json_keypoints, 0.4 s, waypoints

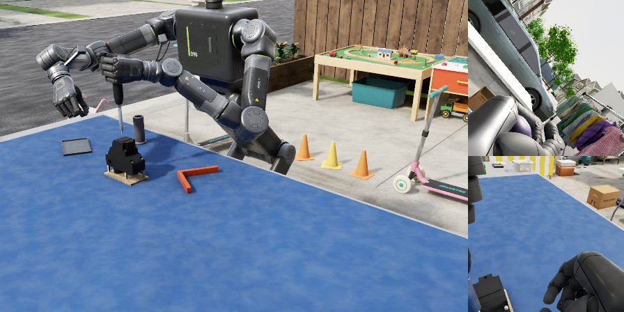R 592 6 954, -36 37 -85, 71 71 1, 0, tips 18 37 106, 18 57 108, 7 43 73, -10 40 66, -21 39 59. L 542 15 1119, 44 -89 11, -88 -45 -12, 0, tips 36 -63 103, 20 -36 69, 6 -35 69, -9 -31 65, -22 -33 58. Base. Camera 1397 1328 1423, -69 -62 -38, -66 75 0
{"right": {"points": [635.8, -39.3, 1056.3, 584.9, -1.5, 953.9, 599.1, 12.6, 954.0], "thumb": [17.7, 36.6, 106.0], "index": [18.4, 57.4, 107.7], "middle": [6.6, 43.2, 73.5], "ring": [-9.5, 40.4, 66.0], "little": [-21.4, 39.1, 59.4]}, "left": {"points": [489.5, 121.8, 1106.1, 533.4, 10.4, 1118.3, 551.1, 19.4, 1120.7], "thumb": [35.5, -63.3, 103.0], "index": [19.9, -36.4, 69.1], "middle": [6.1, -34.6, 69.0], "ring": [-8.9, -31.1, 64.5], "little": [-22.1, -32.7, 58.4]}, "base": [0.0, 0.0, 0.000]}

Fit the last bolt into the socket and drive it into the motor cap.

{"right": {"points": [635.6, -39.3, 1056.3, 584.8, -1.5, 953.9, 599.0, 12.6, 954.1], "thumb": [17.7, 37.0, 106.0], "index": [18.6, 56.5, 107.6], "middle": [6.6, 43.0, 73.2], "ring": [-9.5, 40.2, 65.4], "little": [-21.2, 38.9, 59.0]}, "left": {"points": [489.6, 122.4, 1084.7, 533.5, 10.9, 1096.1, 551.2, 19.9, 1098.5], "thumb": [34.8, -65.6, 102.3], "index": [21.7, -45.4, 55.2], "middle": [6.4, -43.8, 60.3], "ring": [-9.5, -41.1, 54.6], "little": [-22.1, -39.7, 48.5]}, "base": [0.0, 0.1, 0.000]}
